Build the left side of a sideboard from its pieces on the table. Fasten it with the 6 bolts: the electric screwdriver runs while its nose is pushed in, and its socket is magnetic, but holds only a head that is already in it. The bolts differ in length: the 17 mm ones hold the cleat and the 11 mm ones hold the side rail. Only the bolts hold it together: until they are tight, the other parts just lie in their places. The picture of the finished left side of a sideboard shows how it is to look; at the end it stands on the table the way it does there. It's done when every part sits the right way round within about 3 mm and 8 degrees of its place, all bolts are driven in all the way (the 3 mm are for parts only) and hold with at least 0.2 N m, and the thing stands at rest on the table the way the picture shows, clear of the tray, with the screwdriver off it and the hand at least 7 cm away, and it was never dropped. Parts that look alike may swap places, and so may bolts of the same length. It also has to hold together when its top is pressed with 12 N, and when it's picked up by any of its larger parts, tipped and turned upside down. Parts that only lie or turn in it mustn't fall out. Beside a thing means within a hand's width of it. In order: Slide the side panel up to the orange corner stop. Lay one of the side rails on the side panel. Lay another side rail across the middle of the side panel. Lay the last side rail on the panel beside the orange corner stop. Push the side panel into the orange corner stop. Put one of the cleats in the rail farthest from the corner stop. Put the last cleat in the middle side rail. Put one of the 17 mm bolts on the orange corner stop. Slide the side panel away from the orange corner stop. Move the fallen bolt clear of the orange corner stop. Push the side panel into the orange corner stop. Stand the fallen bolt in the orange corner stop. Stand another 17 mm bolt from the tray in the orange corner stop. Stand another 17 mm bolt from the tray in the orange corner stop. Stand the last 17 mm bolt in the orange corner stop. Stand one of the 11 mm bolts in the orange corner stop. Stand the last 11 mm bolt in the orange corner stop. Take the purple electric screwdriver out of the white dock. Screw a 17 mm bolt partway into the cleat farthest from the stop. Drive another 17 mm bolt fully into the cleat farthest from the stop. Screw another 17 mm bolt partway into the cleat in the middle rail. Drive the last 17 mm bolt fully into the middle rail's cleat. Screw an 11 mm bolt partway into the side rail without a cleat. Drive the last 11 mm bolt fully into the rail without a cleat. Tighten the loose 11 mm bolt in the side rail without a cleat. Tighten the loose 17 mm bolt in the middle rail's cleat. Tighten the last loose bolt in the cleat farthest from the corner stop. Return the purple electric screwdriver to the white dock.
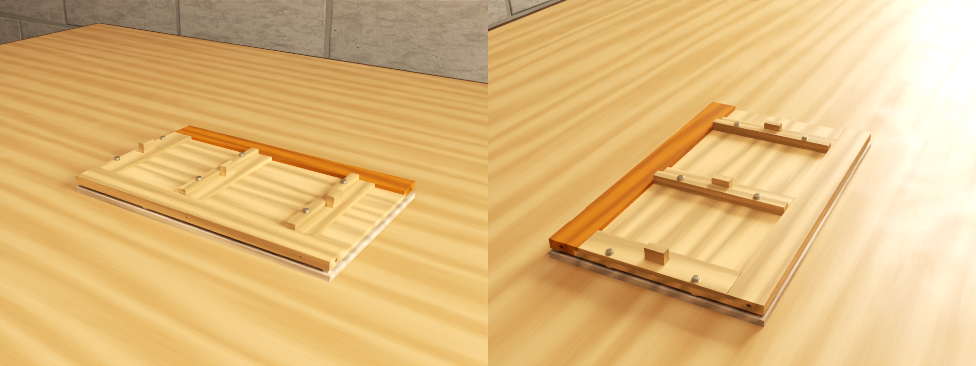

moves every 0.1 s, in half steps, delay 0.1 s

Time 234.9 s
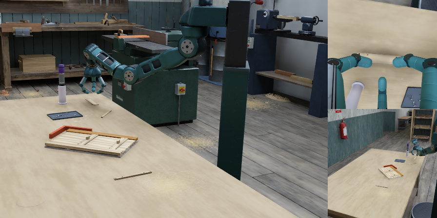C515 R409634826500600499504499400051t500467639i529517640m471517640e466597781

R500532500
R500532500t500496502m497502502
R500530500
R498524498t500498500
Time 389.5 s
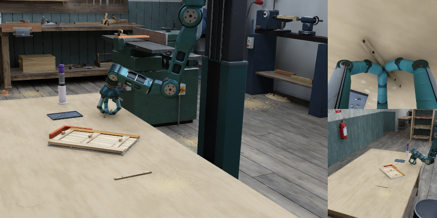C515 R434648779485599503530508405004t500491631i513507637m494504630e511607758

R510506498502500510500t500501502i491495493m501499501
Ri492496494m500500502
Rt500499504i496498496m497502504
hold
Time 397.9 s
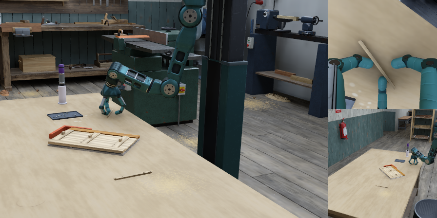C515 R439648778500600500543500410041t500471637i525514637m475514636e510607758

R508498500
R506498500
R504490500
R502478498t500502500i499500500
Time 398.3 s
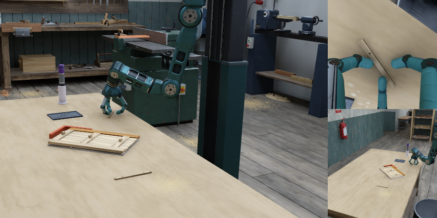C515 R440647778500600500543500410041t500471636i525514637m475514636e511607758

R506468498t500503499i498499499m502499499
R518460495t500505499i495497498m504497498
R530454495t500505498i493496496m507496497
R538450492t500506497i492495495m508496496
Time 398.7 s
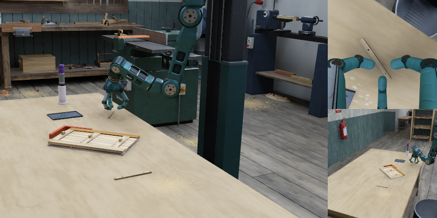C515 R443640777500600500543500410034t500475636i522513636m478513635e511607758

R536454492t500504499i495497498m505497498
R528464495t500504499i496498499m504497498
R516480497t500504500i497498500m504498500
R506492498t500504499i496498499m504498499
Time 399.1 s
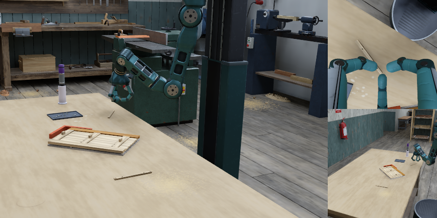C515 R450631776499600500543500410020t500480634i515509632m484509632e514608758

Rt500504499i496498499m504498499
Rt500496503i505503504m495503504
hold
hold
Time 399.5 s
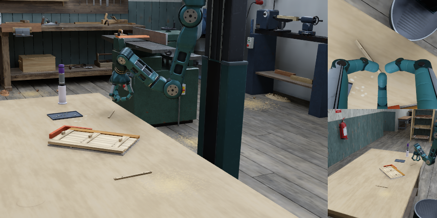C515 R450631775500600500543500410018t500482635i514508634m485509634e513608758

Rm498501502
hold
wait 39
R498504502
R490514508
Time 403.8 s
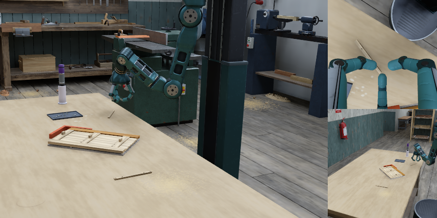C515 R450631775500600500543500410026t500478637i518511636m482511637e513608758

R479528515t500501500i499500501
R467542524
R459552528m501500500
R459554528t500501500
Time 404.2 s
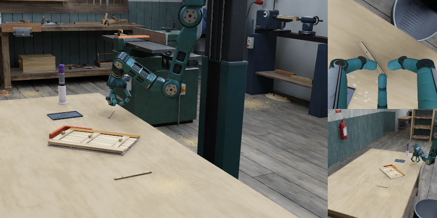C515 R445638779500600500543500410025t500479637i518510637m482511637e512608758

R465552524
R479542515
R490530506i499499499m501499499
R496518500t500502499i496498498m504498498
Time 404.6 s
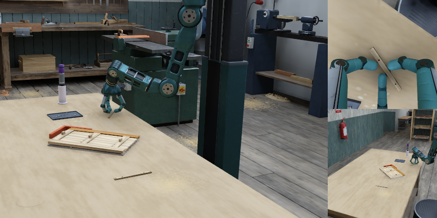C515 R439647783500600500543499410024t500480636i518510637m482510637e509607760

R500508500t500504497i494496496m506497496
R500504498500498500500t500503498i495497497m504497497
Rt500499501i502501501m498501501
Ri504502503m496502503
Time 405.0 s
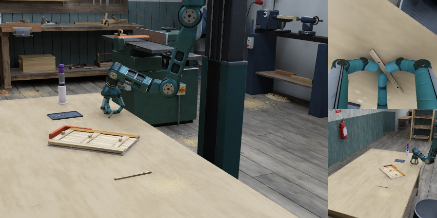C515 R438649783500600500544500410015t500483634i513508634m487508634e510607760

R500500500t500501503i503501503m497502503
Rt500503502
Rt500504501
Rt500505500
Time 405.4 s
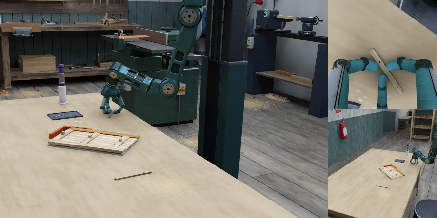C515 R438649784500600500544500410018t500484636i516509636m484509636e510607760

Rt500504500
Rt500504500
Rt500504500
Rt500504500
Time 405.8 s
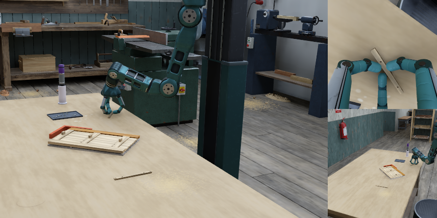C515 R438649783500600500544500410015t500489636i516509636m484509636e510607760

Rt500504500
Rt500500499i498499499m502499499
Rt500501498i495497497m505497497
Rt500502497i493496496m506496496
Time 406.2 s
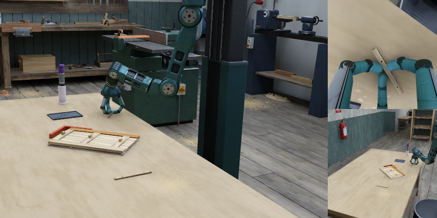C515 R438649783500600500544500410013t500491636i516509636m485509636e509607760

Ri494497497
hold
Rm501499500
hold
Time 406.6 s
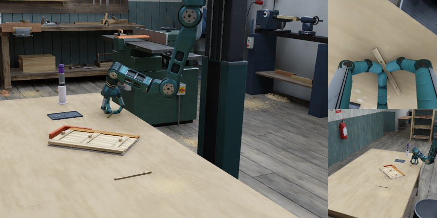C515 R438649783500600500544500410009t500491635i515509635m490506633e510607760

Ri495497498
Rt500501499i498499499
Rt500499500i501500500m499500500
Rm499501500
Rt500498500i502501500m498501500
hold
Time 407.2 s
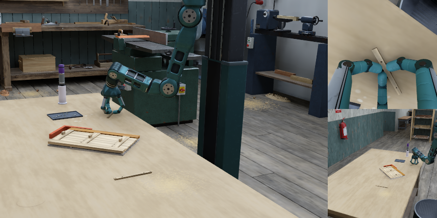C515 R438649783500600500544500410010t500490635i515509635m489506633e510607760

hold
Rt500495501i505503501m498501500
Rt500494501
Rt500494501i505503501
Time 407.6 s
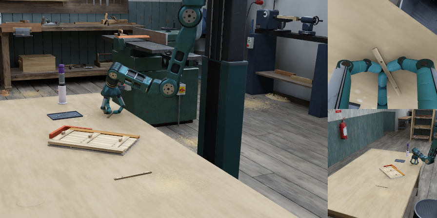C515 R438649783500600500544500410015t500488635i518510635m487507633e510607760

Rt500495501i504502501
hold
Rt500498501
Ri502501502
R500504500t500499502m498501503
Rt500503502i498499502m501499504
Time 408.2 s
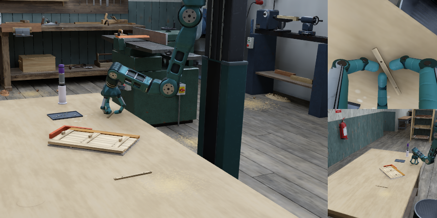C515 R438649783500600500544500410021t500483635i521512635m486508633e510607759

Ri497498502m501499503
Rt500503501i497498501m503498501
Rt500504500i496498500m504498500
Rt500504500i496497500m504498500
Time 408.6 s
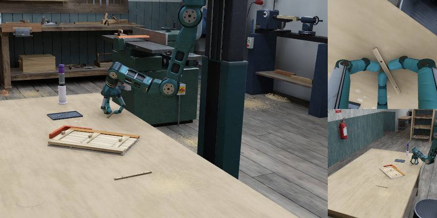C515 R438649783500600500544500410017t500486636i519511636m487507636e510607760

Ri496498500m504498500
Rt500504500i496498500m504498500
Rt500504500i499499500m504498500
Ri501500500m504498500
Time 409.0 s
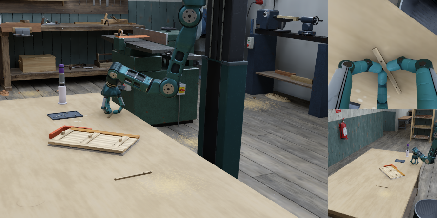C515 R438649783500600500544500410008t500491636i516509636m491505636e510607760

Rt500499500m504498500
Rm504498500
Rt500501499i498499499m502499498
Rt500504498i495497498m504498497
Rt500505498i493496497m505497496
